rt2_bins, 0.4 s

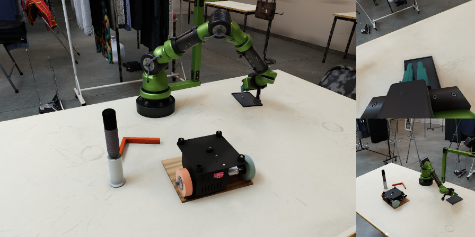R 80 428 52, -79 22 -58, 27 96 0, 12. Camera 999 -427 557, -77 42 -49, 47 88 2

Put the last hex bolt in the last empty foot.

0 127 128 107 128 128 125 223
